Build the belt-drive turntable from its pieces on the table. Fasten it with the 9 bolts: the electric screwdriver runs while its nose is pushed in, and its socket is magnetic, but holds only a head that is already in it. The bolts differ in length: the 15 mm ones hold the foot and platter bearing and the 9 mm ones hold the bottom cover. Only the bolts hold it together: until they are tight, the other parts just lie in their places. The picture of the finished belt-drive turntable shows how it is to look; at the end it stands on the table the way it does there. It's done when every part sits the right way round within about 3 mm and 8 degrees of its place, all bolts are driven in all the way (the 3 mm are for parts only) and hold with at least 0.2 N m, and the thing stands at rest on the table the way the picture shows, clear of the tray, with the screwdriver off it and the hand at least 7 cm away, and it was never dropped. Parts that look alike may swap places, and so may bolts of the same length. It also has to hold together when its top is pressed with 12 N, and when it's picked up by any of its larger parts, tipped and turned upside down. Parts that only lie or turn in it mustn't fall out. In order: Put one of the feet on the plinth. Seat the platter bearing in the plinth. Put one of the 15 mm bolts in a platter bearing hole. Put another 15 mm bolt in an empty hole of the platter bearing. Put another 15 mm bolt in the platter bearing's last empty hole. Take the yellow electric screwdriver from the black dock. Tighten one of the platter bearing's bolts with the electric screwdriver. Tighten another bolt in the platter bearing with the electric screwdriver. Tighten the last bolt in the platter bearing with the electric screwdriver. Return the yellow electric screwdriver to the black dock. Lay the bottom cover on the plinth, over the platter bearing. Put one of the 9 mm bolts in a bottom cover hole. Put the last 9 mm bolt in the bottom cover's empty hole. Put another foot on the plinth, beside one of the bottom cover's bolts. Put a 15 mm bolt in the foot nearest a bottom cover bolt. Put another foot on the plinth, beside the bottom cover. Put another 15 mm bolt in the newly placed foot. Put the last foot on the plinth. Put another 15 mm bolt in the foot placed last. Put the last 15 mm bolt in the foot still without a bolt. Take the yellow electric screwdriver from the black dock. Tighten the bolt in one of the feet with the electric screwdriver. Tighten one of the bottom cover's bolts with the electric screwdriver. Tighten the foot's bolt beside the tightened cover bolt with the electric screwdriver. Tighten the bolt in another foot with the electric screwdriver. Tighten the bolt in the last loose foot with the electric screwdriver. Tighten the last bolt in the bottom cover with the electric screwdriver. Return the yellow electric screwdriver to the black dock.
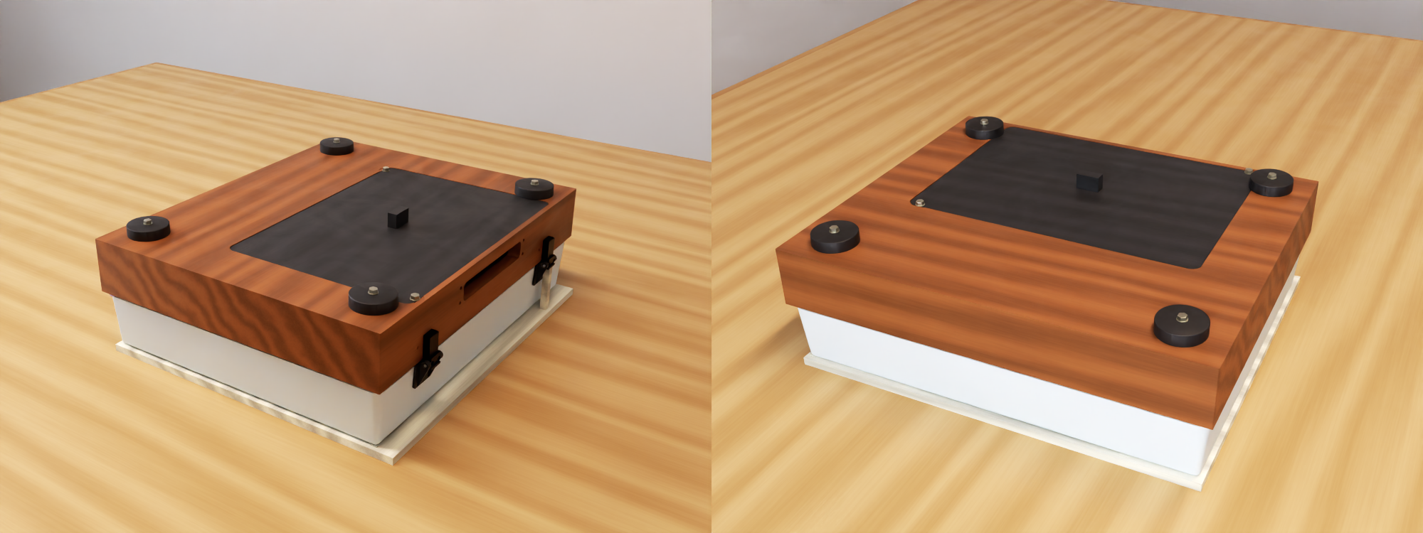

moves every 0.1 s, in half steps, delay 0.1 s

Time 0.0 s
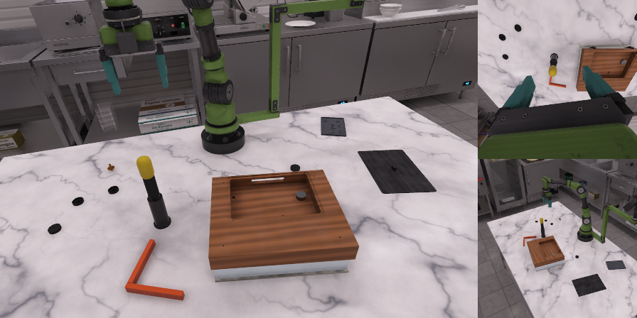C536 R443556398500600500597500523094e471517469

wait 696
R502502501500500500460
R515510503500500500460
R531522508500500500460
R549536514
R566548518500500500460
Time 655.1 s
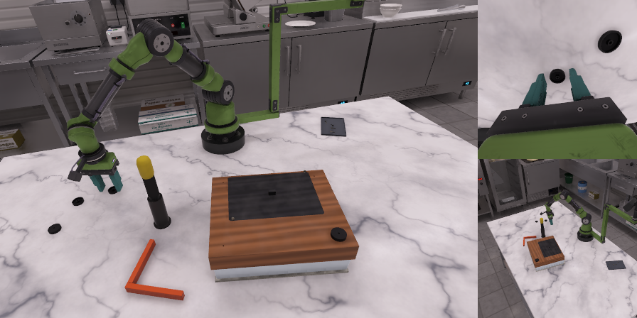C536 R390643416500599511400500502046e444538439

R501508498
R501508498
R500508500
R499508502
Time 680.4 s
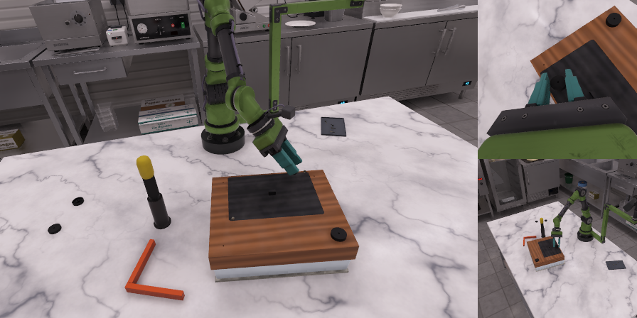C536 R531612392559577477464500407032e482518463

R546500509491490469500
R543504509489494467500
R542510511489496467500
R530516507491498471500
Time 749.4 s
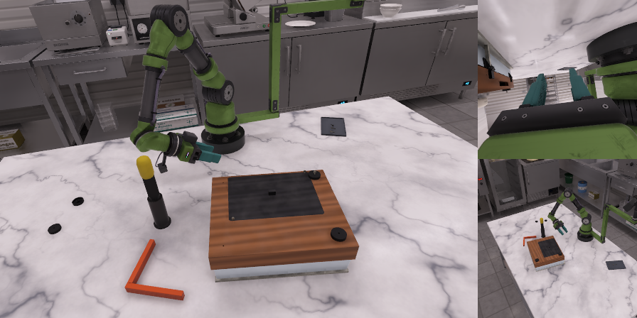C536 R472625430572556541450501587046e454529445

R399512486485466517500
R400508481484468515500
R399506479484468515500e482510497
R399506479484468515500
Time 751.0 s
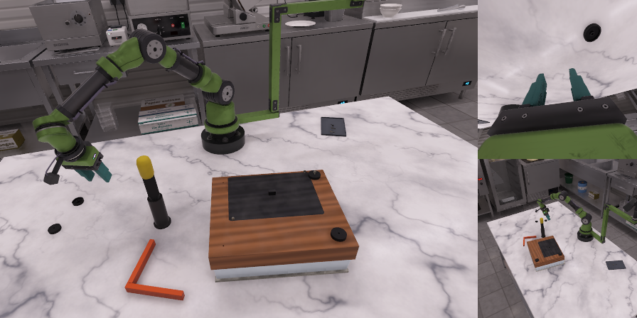C536 R388628411505594535401500514046e437543438

R419536468473490503500e467548484
R440546476476494502500e476542485
R467552488482498501500
R486546495487500501500e494518491
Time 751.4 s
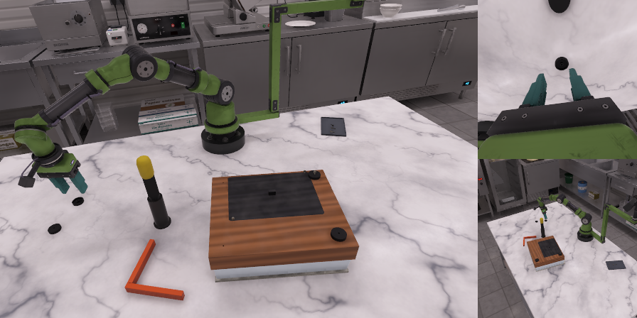C536 R369635404500599516400500502046e431553435

R497534498
R500518497
hold
hold
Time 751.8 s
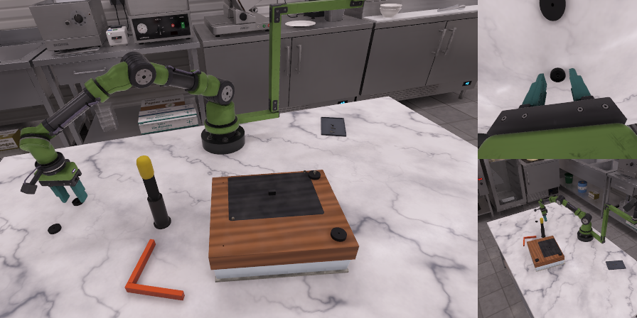C536 R367642404500599511400500502046e430556434

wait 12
R500502500
R501506498
R503510500
R501512498
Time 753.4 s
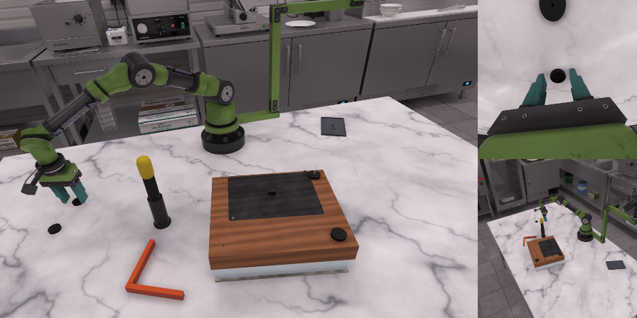C536 R367643404500599510400500502046e430556433

R498510499
R498508499
R500506500
R500506500
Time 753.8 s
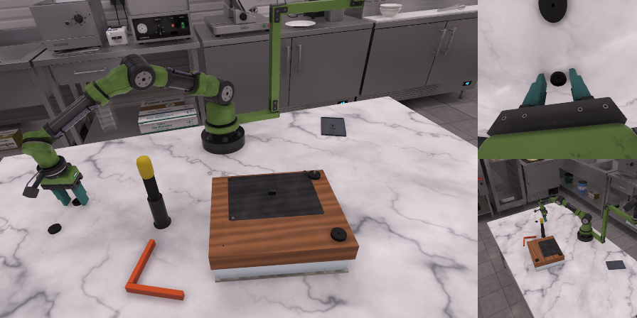C536 R367645403500599510400500502046e429557433

R500506500
hold
hold
R499500502500500500495
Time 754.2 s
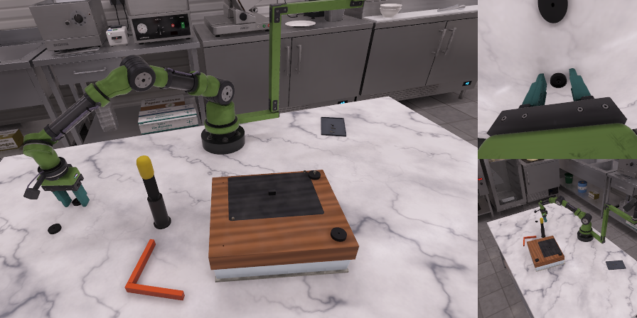C536 R367646403500599510400500502046e429558433

hold
hold
hold
R500500500500500500495
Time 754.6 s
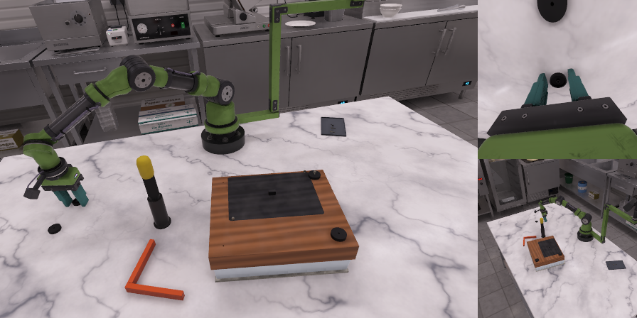C536 R367646403500599510400500502041e429558433

hold
R500500500500500500495
hold
R500500500500500500495
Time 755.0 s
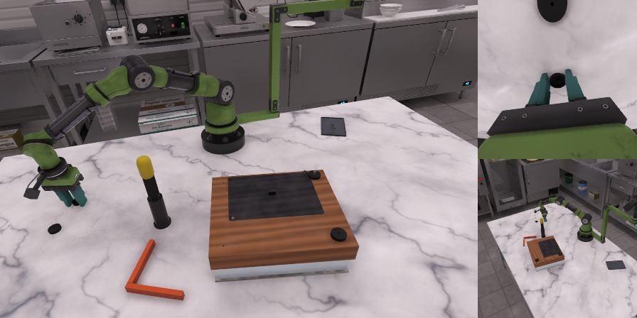C536 R367646403500599510400500502032e429558433

hold
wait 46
R500494500
R500478500497498500500
R507460500493496500500
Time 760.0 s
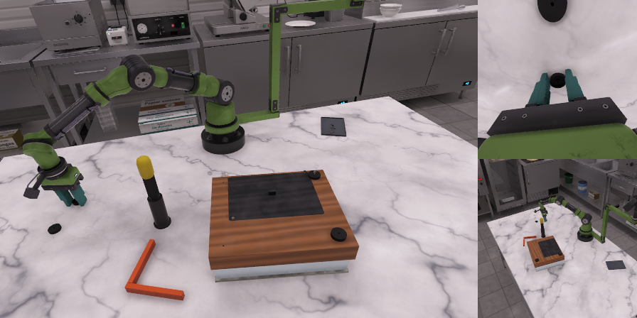C536 R367645404500599510400500502032e429557433

R521444498483490500500e528440523
R538436498471484499500
R558436498467480498500e548412550
R575440495466478495500e555420550
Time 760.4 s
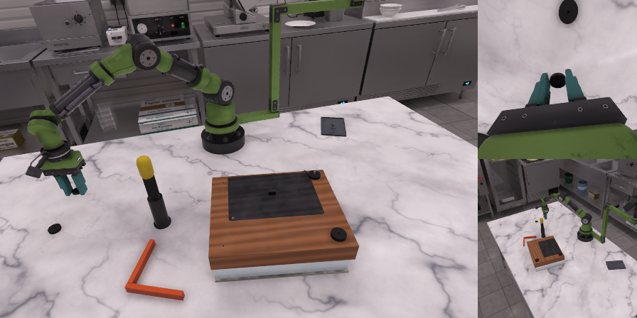C536 R373633403499600495400499494032e434546438

R588448495468476494500
R591456497466474492500e551440552
R593464498467474491500
R593470501468476489500e541460545
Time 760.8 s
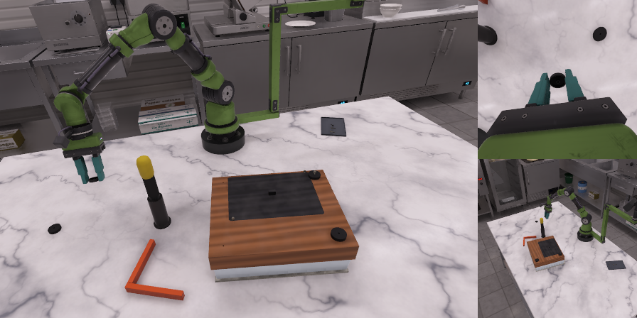C536 R391623403506595471403499476032e446530450

R594474504469476488500
R592476505468476486500e531476535
R592480505469476485500
R592482505470476483500e521486523
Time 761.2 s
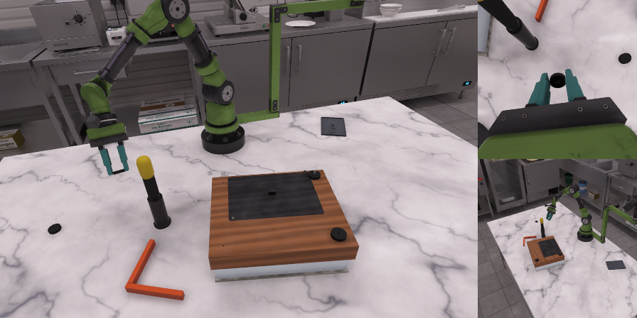C536 R411617404520585452408499460032e454522459

R591486504471476482500
R592490500471476482500
R591494497473476480500
R590494491474476481500e499504487
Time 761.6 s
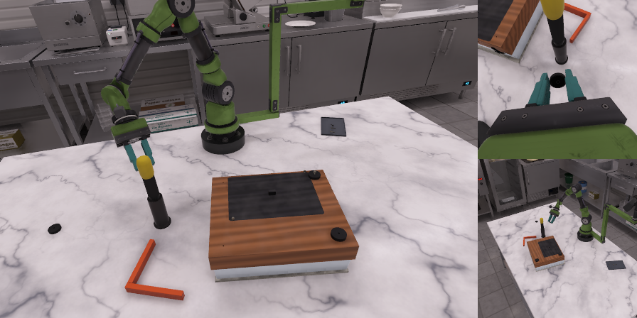C536 R428615404537572441415500447032e457520464

R589496490475476480500
R588496488475476480500
R586496484476478478500
R587496479478478476500
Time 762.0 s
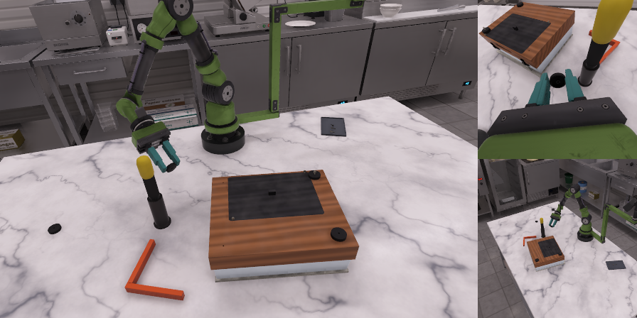C536 R447614402557554438426500433032e456521461

R588494478480478476500
R586494476480478476500
R582496476480478476500
R574500477482478474500
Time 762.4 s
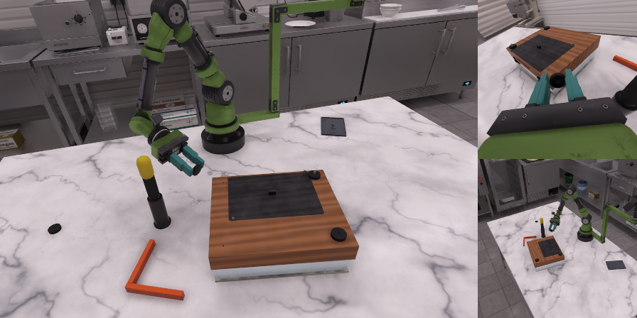C536 R468613397576530442439500420032e453525454

R561502480485480477500
R548506485489484482500
R529512491494490488500
R512516497496494495500
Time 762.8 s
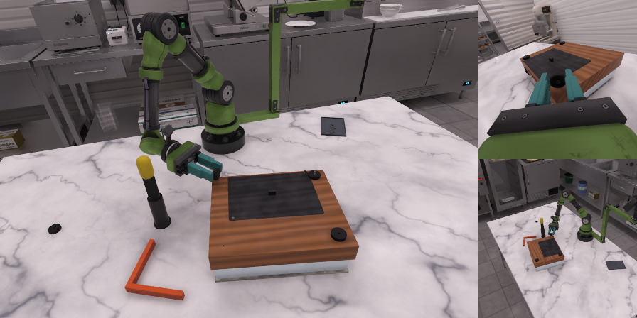C536 R480614393586512451451500413032e447533444

R503516500
R498512499
hold
R499502502
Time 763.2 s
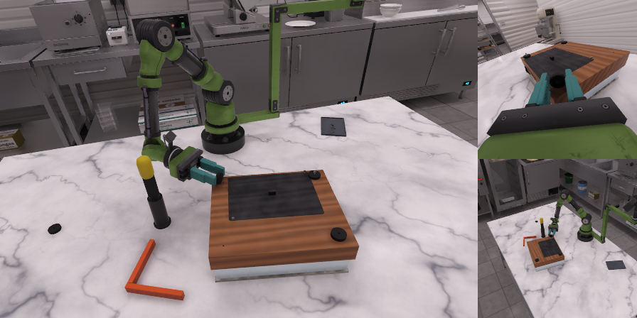C536 R481617392587511452452500412032e444536441

hold
hold
hold
hold
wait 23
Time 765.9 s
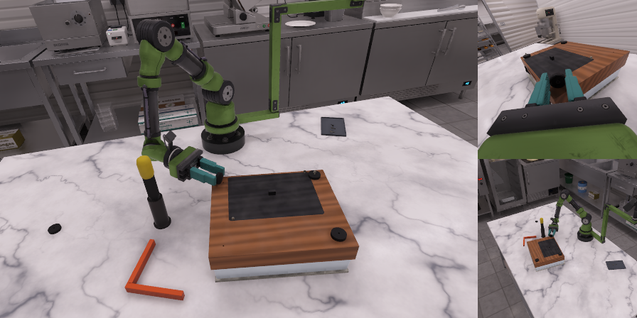C536 R481617393587511452452500412032e444536441

hold
hold
R500502500500500500514
R500502500500500500507
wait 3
R501498498502500504500
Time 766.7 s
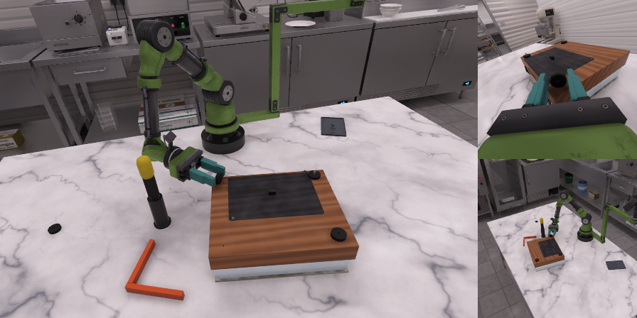C536 R481617393587511452452500412039e444537440

R500498497504500508500
R501498498508500516500
R500500500512500524500
R503502500516498529500
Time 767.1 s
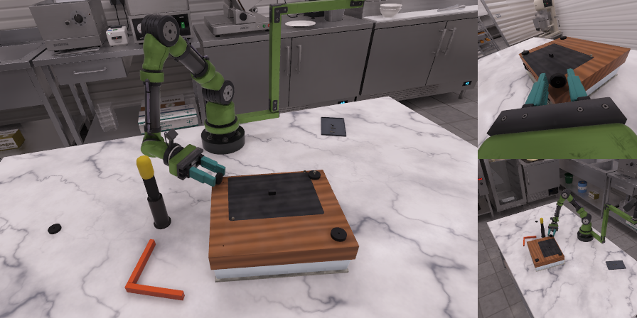C536 R481617392586520453452500412039e448534442

R503502500516498532500
R503500500518500533500
R503500500518500533500
R503502500518500533500
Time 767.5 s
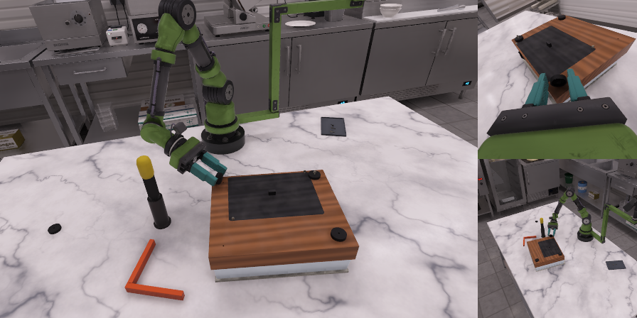C536 R482617392579545458453500412039e459525449

R501502498517500535500
R501502498517500535500
R501502498518500533500
R501502498518500533500
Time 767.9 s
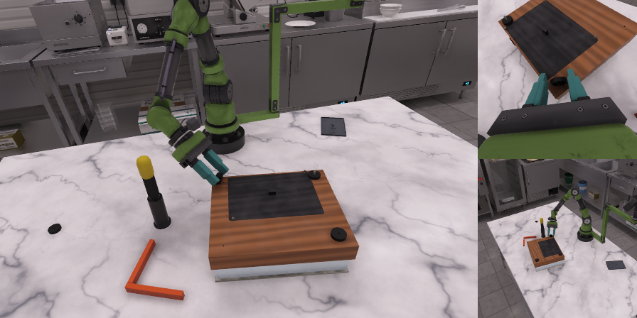C536 R482617392565568465453499412039e468520457

R501502498518500533500
R503504500518500533500
R501502498517500535500
R500502500517500535500
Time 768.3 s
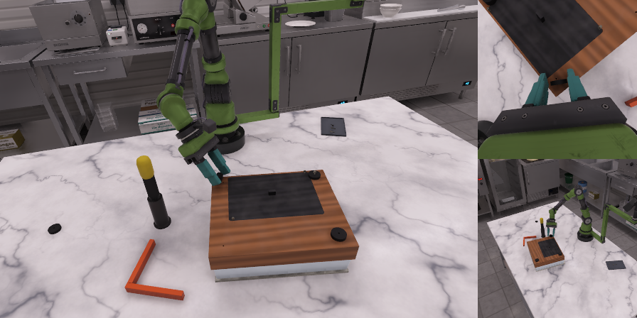C536 R482618392549584474454500411039e473518462

R500502500518500533500
R503504500518500533500
R501506498518500533500
R501504498518500533500
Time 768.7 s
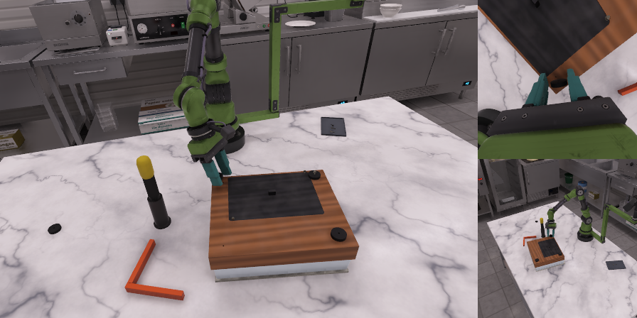C536 R483618392523596487454499411039e477518462

R500504500518500533500
R500504500517500535500
R497504500517500535500
R497502500516500532500
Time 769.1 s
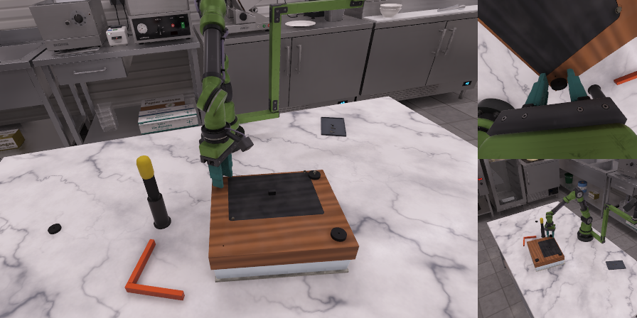C536 R483619391499600500454499411039e482520458

R497502500514500528500
R498502499512500524500
R500502500509500519500
R502502501505500511500
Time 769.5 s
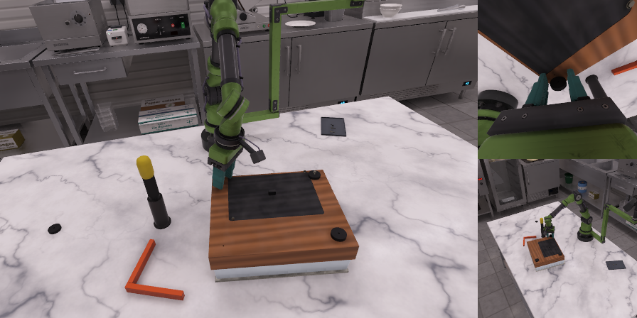C536 R482620391479597510454500411039e488522452

hold
R500500500
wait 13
R500500500500500500495
hold
hold
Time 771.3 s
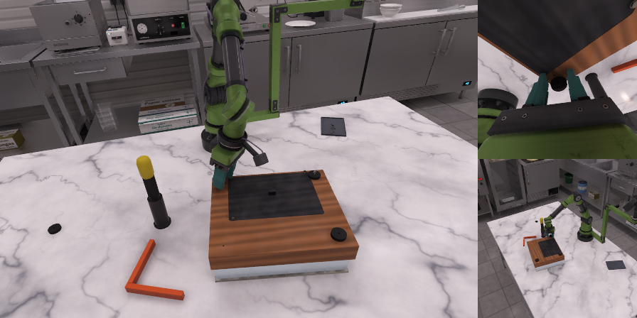C536 R483620392477597511454499411039e489523451

hold
R500500500500500500495
hold
R500500500500500500495
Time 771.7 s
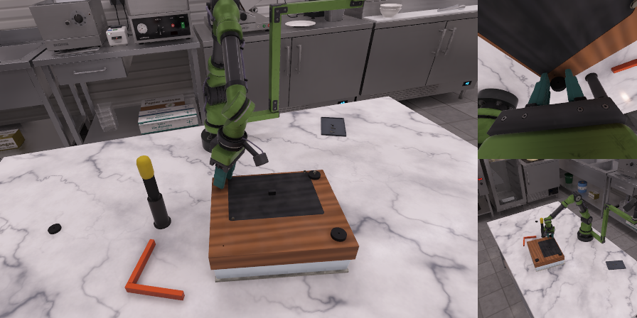C536 R483620392477597511454499411032e489523451

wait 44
R500496500499500494500
R500492500494500488500
R500492500490500480500
R502496501487500473500
R502496501484500468500
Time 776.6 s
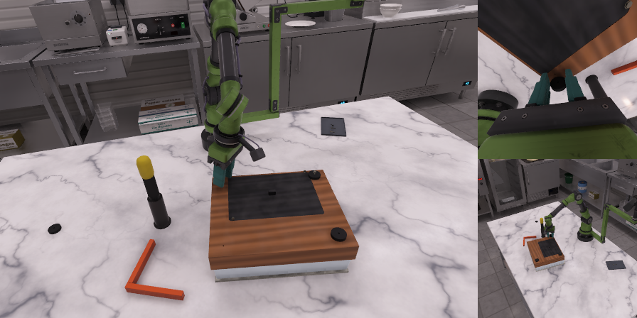C536 R483619392484598507454499411032e487522454

R500496500483502465500
R501496498481502464500
R503496500481500464500
R502496501483500465500
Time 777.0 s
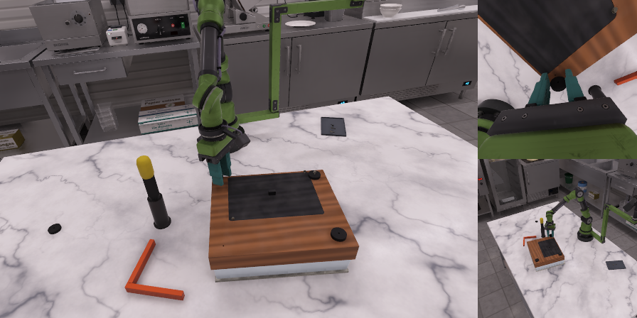C536 R483618392506600497454500411032e480519460

R502496501483500465500
R504496501481500464500
R504496501481500464500
R503498502483500465500
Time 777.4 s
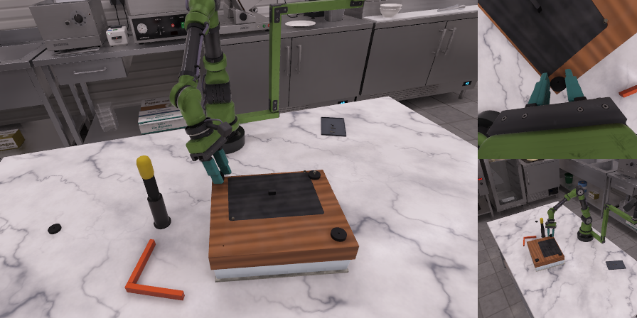C536 R483617392531594484454500411032e476518463

R503498502483500465500
R504498501483502465500
R503498500481502464500
R503498500481500464500
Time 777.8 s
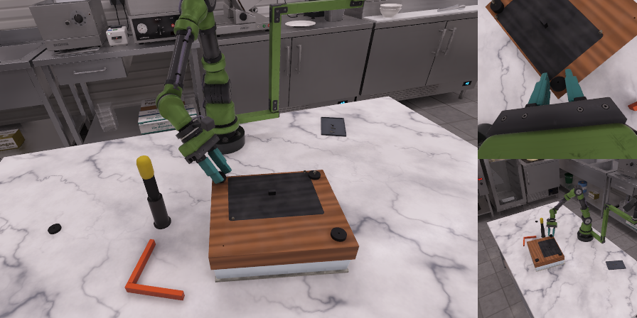C536 R484617392555578471453501412032e472518462

R502498501480500466500
R503498500482500467500
R501496498482500467500
R500496500481500464500
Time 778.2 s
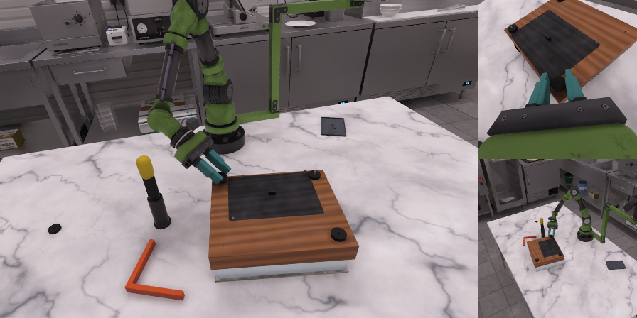C536 R484616392573557461453501412032e467521455

R500498500482502467500
R502498501486502472500
R500500503488500479500
R500508503492500487500
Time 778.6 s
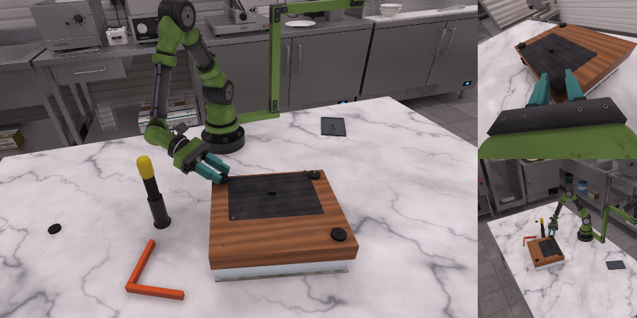C536 R484616392582536455452501412032e458527446

R500512500498500493500
hold
hold
hold
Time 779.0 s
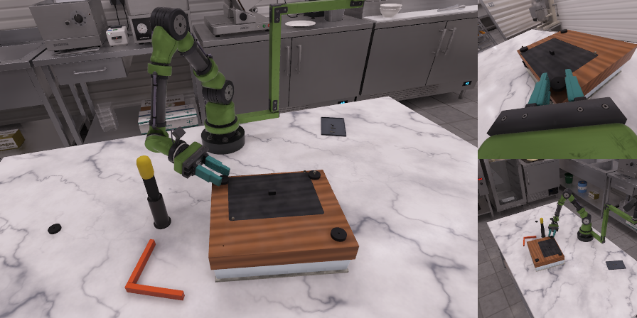C536 R484617392585526454452501412032e454530443

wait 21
R500502500
R500504500498500499500
R501506498
R500506497498500499500
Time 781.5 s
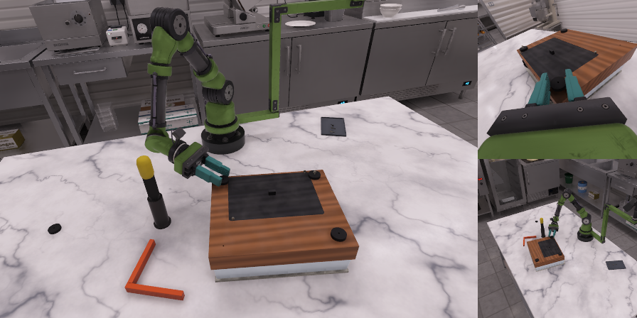C536 R484618392585526454452501412032e454531443

hold
R500502500
hold
hold
hold
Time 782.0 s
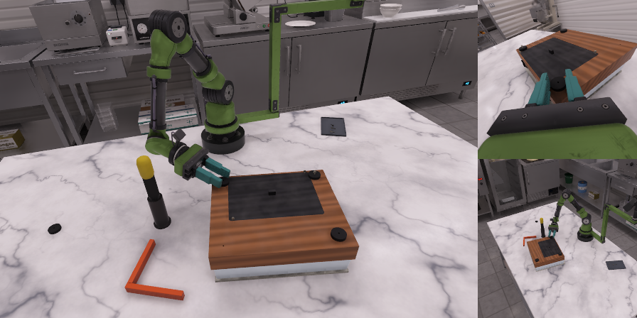C536 R484618392585525454452501412032e453531442

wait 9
R500500500500500500514
R500500500500500500510
hold
hold
hold
hold
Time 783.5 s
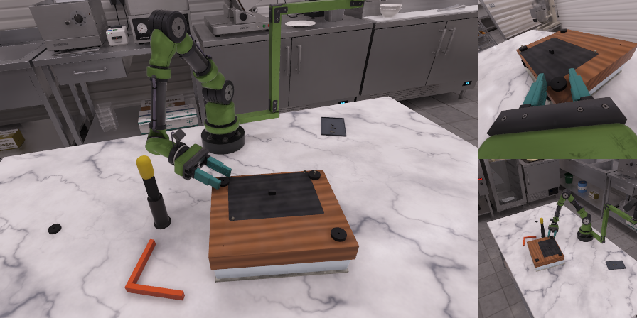C536 R484618392585525454452501412042e453531442

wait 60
R500494500500498500495
R500478500499498502500
R504462498491492506500
R515454493478482514495
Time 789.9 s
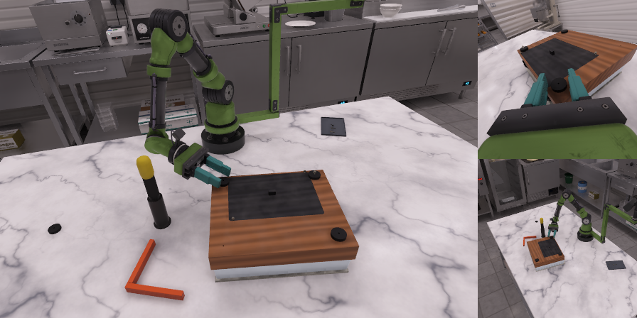C536 R484617392585526454453500412037e454530443

R526456492469472519500
R533464489464464523495
R535472489460462525500
R536478491458462524495
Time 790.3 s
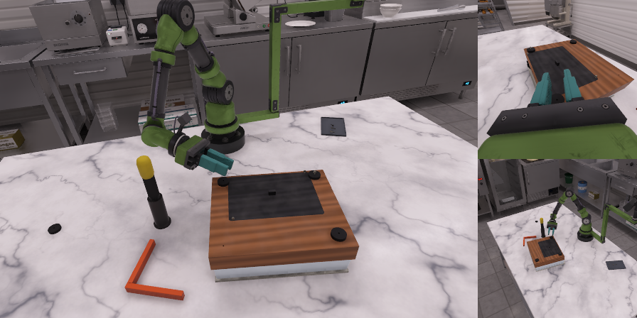C536 R488608391589528463467481407027e459526448

R537482493459460522500
R539486494459460519495
R539490494459460519500
R538492495460460518495
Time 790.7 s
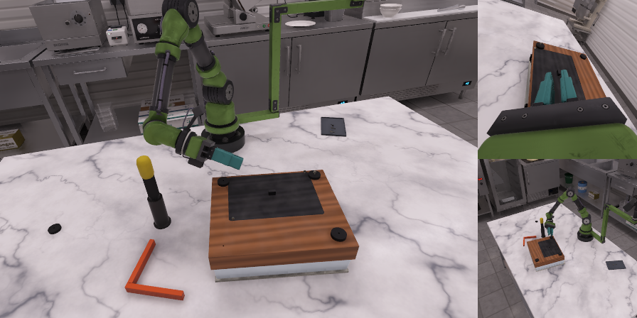C536 R497604389592536482504447416017e462525448

R540492497458458517500
R541494498459458515500
R541494498459458515500
R543494499459456512500
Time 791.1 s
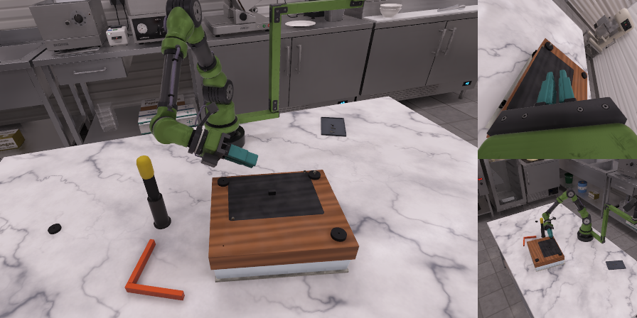C536 R506602388589545498535427441012e464525447

R546494499459456512500
R547496500460456511503
R548498503460454508500
R548498505460452508500
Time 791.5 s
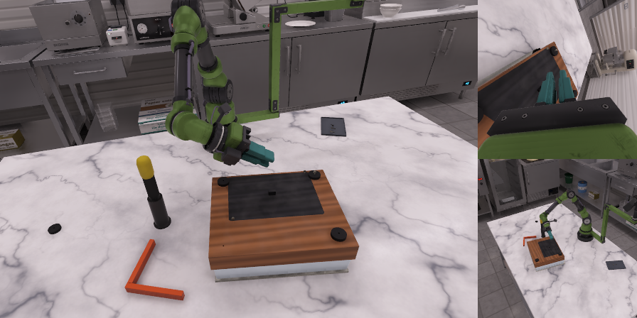C536 R515601388583554511555419480012e467526445

R552498506461452509500
R554500504463452507495
R554504507462452505500
R557504510463450503500
